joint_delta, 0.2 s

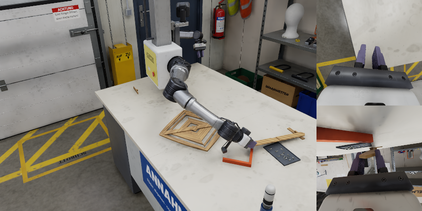R joints 72 125 -103 73 -14 50 -89, 135 -831 65, 77 -1 -63, 0 100 -2, 30. L joints 91 67 -88 116 115 -74 -53, 439 255 109, -8 -49 -87, -99 17 0, 20. Torso joints 143. Base. Camera -586 -1645 896, 26 82 -51, 94 -34 -6

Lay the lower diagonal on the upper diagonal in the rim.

R495523502547495485497470
